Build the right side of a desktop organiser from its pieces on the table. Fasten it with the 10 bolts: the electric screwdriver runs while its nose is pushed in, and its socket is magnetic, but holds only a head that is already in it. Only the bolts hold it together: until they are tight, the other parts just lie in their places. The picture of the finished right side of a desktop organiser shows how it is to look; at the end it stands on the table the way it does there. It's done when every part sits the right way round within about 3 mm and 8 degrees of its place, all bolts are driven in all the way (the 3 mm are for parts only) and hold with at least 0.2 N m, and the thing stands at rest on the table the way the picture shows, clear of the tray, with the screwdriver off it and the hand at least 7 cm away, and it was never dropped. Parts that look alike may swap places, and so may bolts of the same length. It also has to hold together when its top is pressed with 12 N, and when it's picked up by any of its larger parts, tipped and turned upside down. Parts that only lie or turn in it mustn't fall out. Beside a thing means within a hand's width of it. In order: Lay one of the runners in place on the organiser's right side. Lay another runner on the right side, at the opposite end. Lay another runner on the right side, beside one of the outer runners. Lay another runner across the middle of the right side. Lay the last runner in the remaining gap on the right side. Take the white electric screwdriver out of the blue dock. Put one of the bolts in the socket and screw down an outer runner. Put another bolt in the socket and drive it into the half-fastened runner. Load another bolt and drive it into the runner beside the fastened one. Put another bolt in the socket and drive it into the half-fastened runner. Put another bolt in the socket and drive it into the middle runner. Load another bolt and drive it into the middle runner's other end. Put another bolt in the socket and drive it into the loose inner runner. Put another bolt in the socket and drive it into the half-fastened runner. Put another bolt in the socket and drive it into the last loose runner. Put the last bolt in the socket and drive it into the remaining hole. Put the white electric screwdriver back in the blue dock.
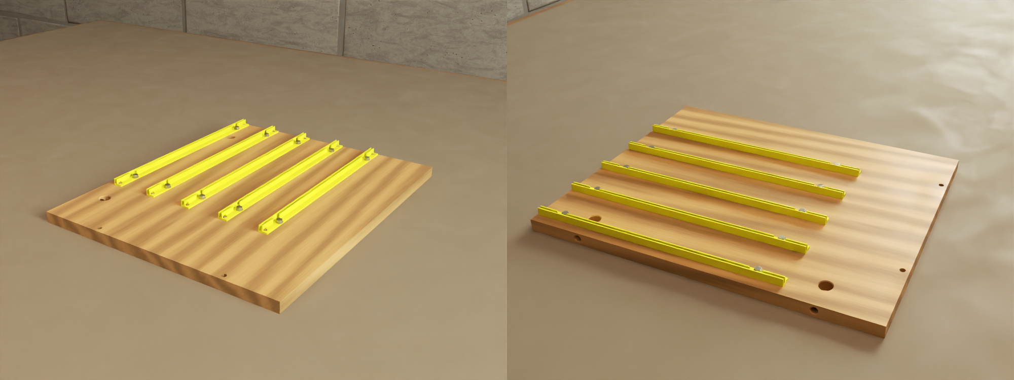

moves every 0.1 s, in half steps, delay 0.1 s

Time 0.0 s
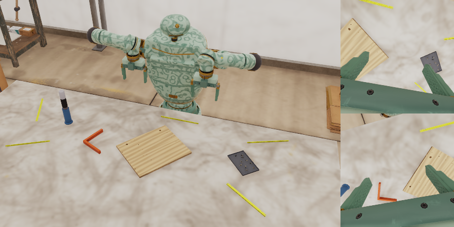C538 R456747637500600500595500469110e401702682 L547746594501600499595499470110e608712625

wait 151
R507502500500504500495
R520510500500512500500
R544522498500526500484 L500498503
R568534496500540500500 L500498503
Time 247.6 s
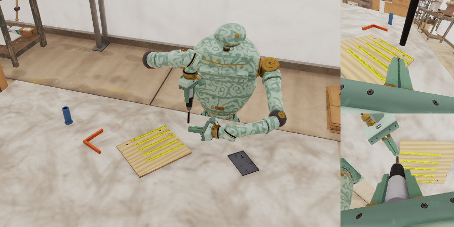C538 R527738579501600500435500424031e480710628 L527783578411521539540500591002e642774588

hold
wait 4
R502502501
R506516499
R507524498
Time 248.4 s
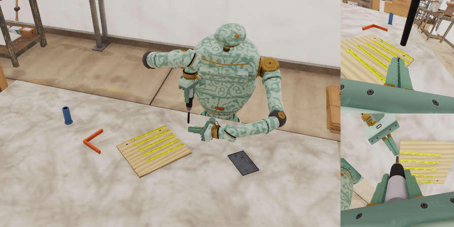C538 R527739579501600500435500424031e480711627 L527783578411521539540500591002e642774588

R504522498
R502514501
R500508503e496516495
R500504503 Le503500500
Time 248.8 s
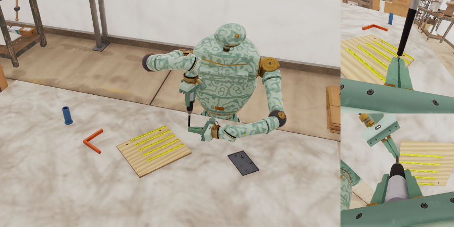C538 R528744578501600500435500424031e479715626 L527783578411521539540500591002e642775587

R500502500
R500496503500500500500
hold
hold
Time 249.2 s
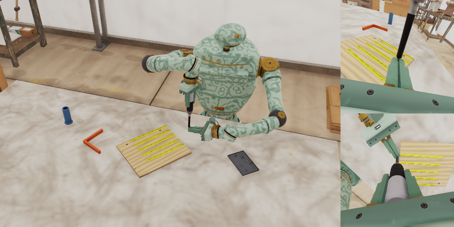C538 R528744578501600499435500424031e479715626 L527783579411521540541500591002e642774588

hold
hold
hold
hold
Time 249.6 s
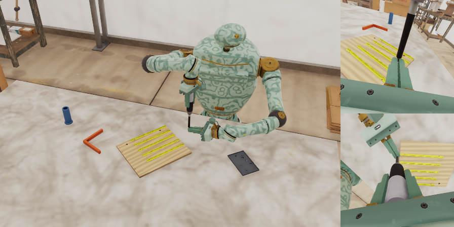C538 R527745578501600500435500424031e479715626 L527783578411521539540500591002e642774588

hold
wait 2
R502498501500492500500
R502498501500454500500
R500498503500410500500
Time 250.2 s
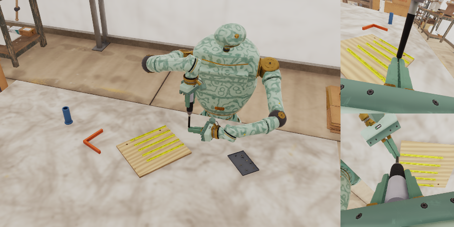C538 R528745578501600500439500420031e479715626 L527784578411521539540500591002e642774588

R500498503500390500500e501486506 L500496503
R499498502502396501500
hold
R500498503500486500500
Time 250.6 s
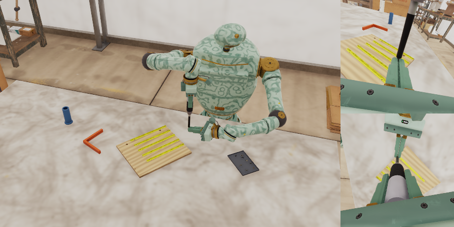C538 R528745578501600501507501400031e479712627 L527783578411521539540500592001e642774588

R500498503500464500500
R499498502500418500500
R502498501500392500500
R502498501499396502500
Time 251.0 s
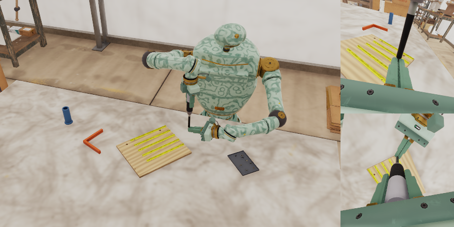C538 R527745578501600501553501415031e479709629 L527783578411521539540500591002e642774588

R500498503
R499498502500494500500
R499500502500512500500
hold
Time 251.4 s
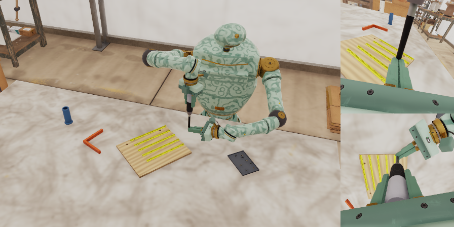C538 R527745578501600502569500428031e480708629 L527783578411521539540500591001e642774588

R502496501
R500494500
hold
R499496502499500502500
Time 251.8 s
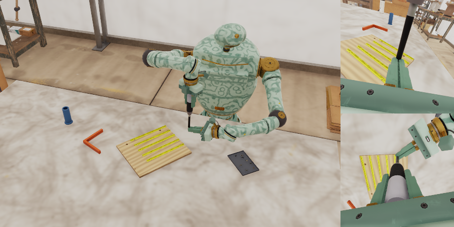C538 R527745578501600502569501427031e480708629 L527783578410521539540500592001e642774588

hold
hold
hold
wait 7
L502500501500500500514
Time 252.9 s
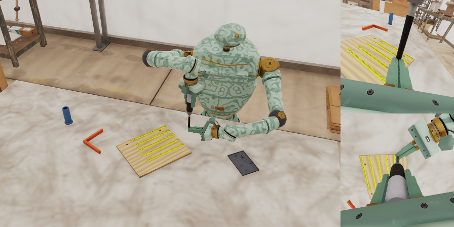C538 R527745578501600502569501427031e480708629 L527783578410521539540500592001e642774588

L502500501500500500508
hold
hold
hold
hold
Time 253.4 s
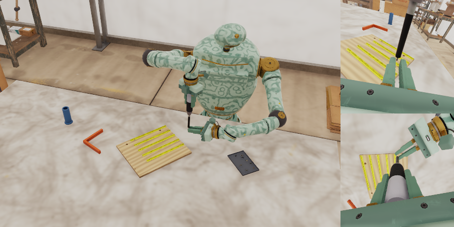C538 R527745578500600501569501427031e480708629 L527783578410521539540500592008e642774588

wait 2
R502494501 L504496501
R502488501 L512490497
R497486508 L526488489493500500500e516504502
R487490518 L542488481478502499500
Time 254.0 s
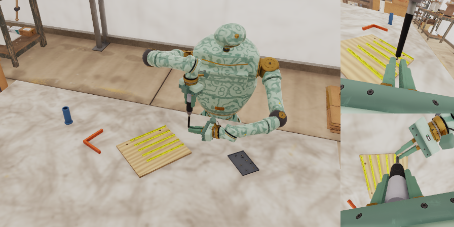C538 R527744578500600501569501427031e480707629 L529782578410521539540501592008e644774588

R470502533 L553496472458508496500
R452520551e441526538 L560508467435516494500
R438534566 L562520464420522493500
R432540571 L564524461414528491500
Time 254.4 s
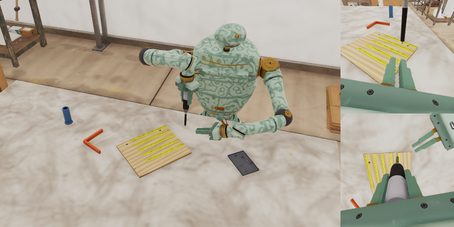C538 R520746586500600501569500427031e469712637 L540783571414537535547531582008e652770586

R433538570 L566520459415532486500
R433540570 L567522460418538483500
R431542568 L567524460422544481500
R430542570 L567522460424548481500
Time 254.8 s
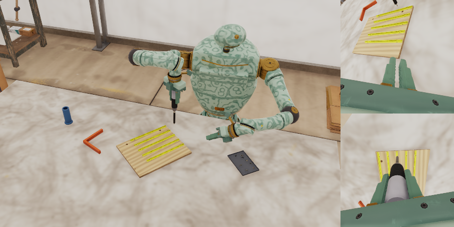C538 R507754598500600501569500427031e458717648 L552787564424560526564562545008e656766585

R439542564 L569520462427552478500
R456542549 L570520463432556474500
R473540530 L570520460437560470500
R488532513 L570520460441564468500
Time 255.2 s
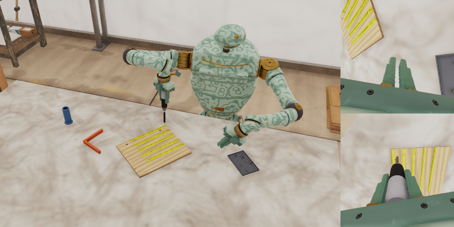C538 R494765612500600501569500427031e449726666 L569793554445583511579556476008e660760584

R498518506 L569518462445566466500
R500506503 L570518463450568463500
L565522464459564462500
L553530470468554466500
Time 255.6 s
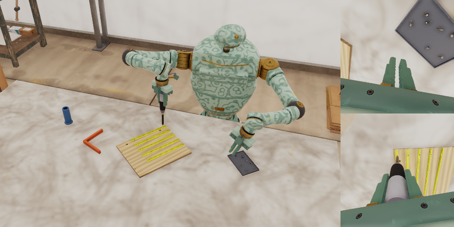C538 R493769613500600501569501428031e448728667 L583797545470595497564518425008e660757584

L537536480480538477500
L520538490490520487500
L507528498
L499514502
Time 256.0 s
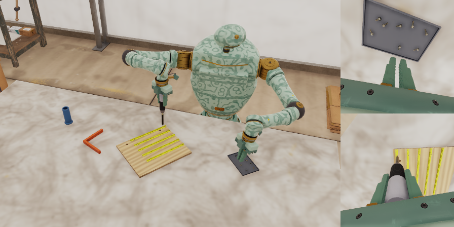C538 R493769613500600501569501427031e448728667 L590804541482598490545499411008e660760584

hold
hold
hold
hold
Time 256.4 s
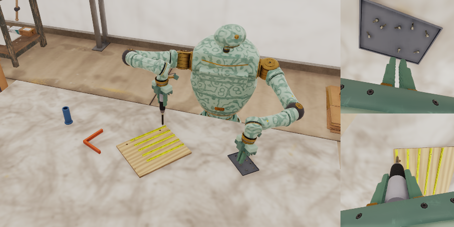C538 R493769613500600501569501427031e448728667 L589805541482598490546499411008e660760584

hold
hold
hold
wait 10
R502502501 L502504501
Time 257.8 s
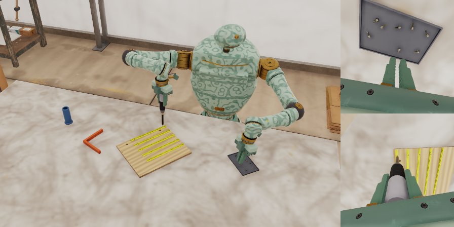C538 R493769613500600501569501427031e448728667 L589805541482598490546499411008e660760584

R502508501 L502512501
R500514503 L502520501500502500500
R499514502 L500526503
R499510502 L500526503499502502500
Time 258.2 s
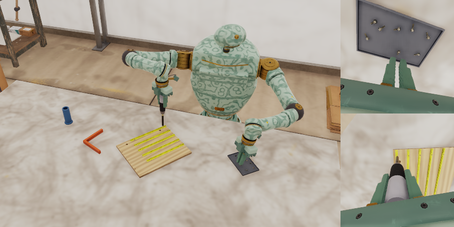C538 R493772613500600501569501427031e448729667 L590809541482598490545499411008e660762585

R502506501 L502520501
R502502501 L502512501
R500502503 L499508502
L500504500
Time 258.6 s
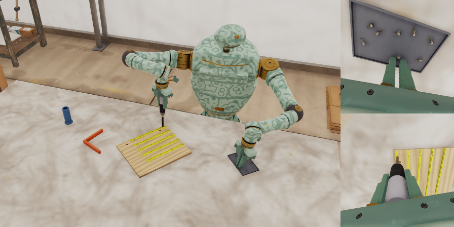C538 R493773612500600501569501428031e448730667 L590812541481598490545499411008e660764586

R502500501 L500502500
L502502501
hold
L502502501500500500491
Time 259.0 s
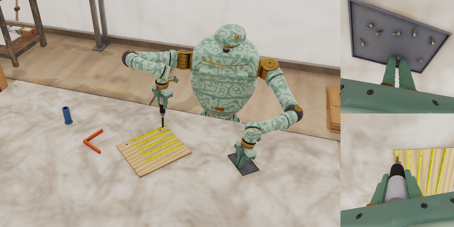C538 R493773613500600501569501427031e448730667 L589813541481598490545499411008e660764586

hold
hold
hold
hold
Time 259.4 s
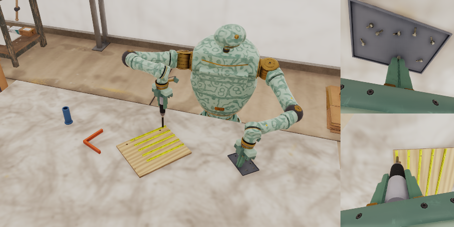C538 R493773613500600501569501427031e448730667 L589813541481598490545499411002e660765586

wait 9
R500500503
R500502503
R502502501
R500502500
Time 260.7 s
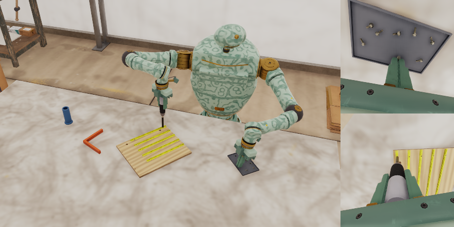C538 R493774613500600501569501427031e448730667 L589813541481598490545499411002e660765586

R502502501
hold
R502500501
hold
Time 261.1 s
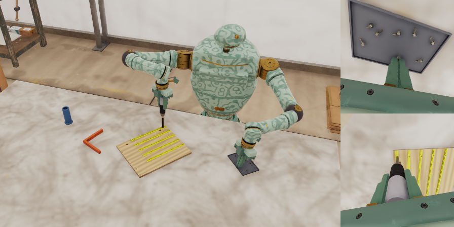C538 R493774613500600501569501427031e448730667 L590813541481598490545499411002e660765586

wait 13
L500496500
R500502500 L500484500
R500504500 L499464502
R502506501 L496444505500498500500
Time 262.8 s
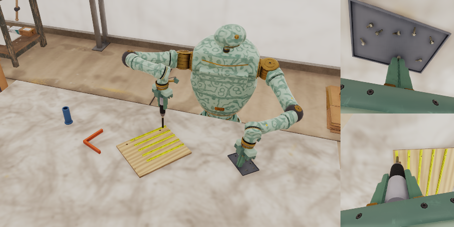C538 R493774613500600501569501427031e448730667 L590810541481598490545499411002e660763585

R502508501 L486440509506490502500
L464454518517472508500
R499508502 L440472527526454512500
L418486536535438514500
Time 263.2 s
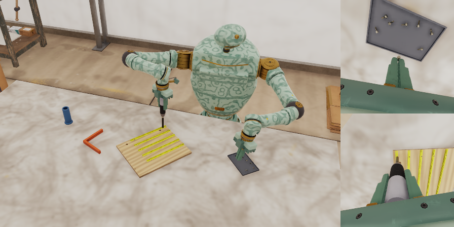C538 R494775613500600501569501427031e448730667 L586801543480598493553505415002e659758584

L408496543540430513500
L401500546544428511500
L402500544546428509500
R500506500 L405500544548430506500
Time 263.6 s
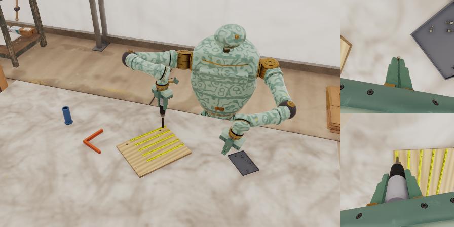C538 R494775613500600501569501427031e448731668 L565800553470595510586532461002e643755581

L405500544550430503500
L405500544551432498500
L405498544554434495500
L405498544555434494500
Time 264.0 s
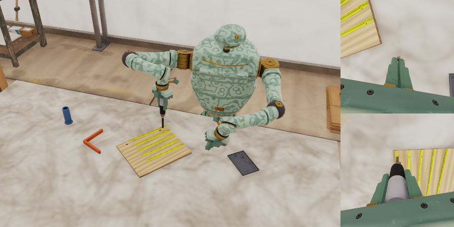C538 R494775613500600501569501427031e448731667 L545800562461588527592535519002e628755582

L407500540556436489500
R500506503 L413502540554442488500
L424506535547452488500
L449518524532468491500e447510528
